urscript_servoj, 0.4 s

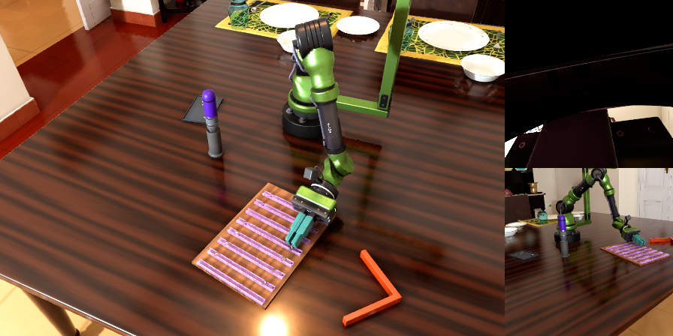R joints -15 48 17 122 -160 83 -42, 489 127 39, 92 -20 -33, 21 98 0, 5. Camera 1064 321 819, -66 -33 -68, -41 91 -4
servoj([-0.2674, 0.8383, 0.2909, 2.1253, -2.7981, 1.4471, -0.7253])
rq_move(241)

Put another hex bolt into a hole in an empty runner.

servoj([-0.2742, 0.8536, 0.2857, 2.1200, -2.8043, 1.4563, -0.7206])
rq_move(242)
